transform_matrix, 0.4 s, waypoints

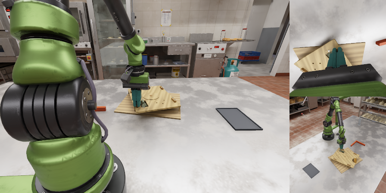R 315 -103 57, 1 0 -100, 15 99 0, 5. Camera -174 -122 314, 90 -2 -43, -3 -100 -1
matrix: -0.988 0.151 0.012 0.315 0.151 0.989 -0.001 -0.103 -0.012 0.001 -1.000 0.057; gripper: 0.005

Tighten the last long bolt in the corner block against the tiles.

matrix: -0.932 0.362 -0.004 0.311 0.362 0.932 -0.001 -0.104 0.004 -0.002 -1.000 0.043; gripper: 0.000
